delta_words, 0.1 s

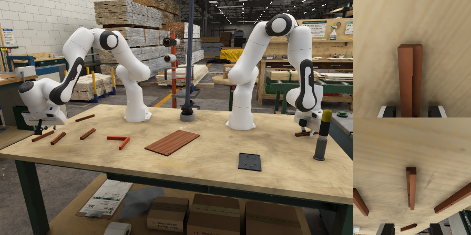R -690 441 1206, -1 89 46, -100 0 -1, 40. L 741 522 1274, 0 100 0, 27 0 -96, 37. Camera 538, -1 31 95, 100 2 0

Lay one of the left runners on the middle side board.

R right 0 L close 35
